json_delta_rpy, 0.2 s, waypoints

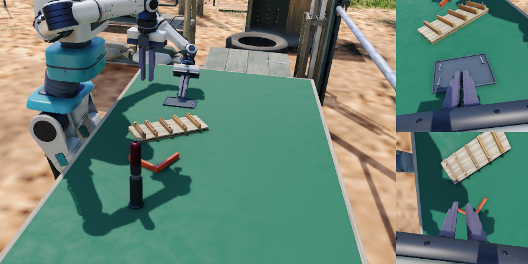R 400 -259 1047, 0 1 -100, 99 -11 0, 18. L 458 207 785, -2 -80 -60, -100 3 -1, 6. Base. Camera 729 -1654 1598, -9 88 -47, 99 13 6

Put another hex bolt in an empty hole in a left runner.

{"right": {"position": {"x": -0.1, "y": -0.1, "z": 0.0}}, "left": {"position": {"x": -1.4, "y": 0.4, "z": 14.5}, "rotation": {"roll": 3.2, "pitch": 0.2, "yaw": -4.0}, "grip": 0.00}}
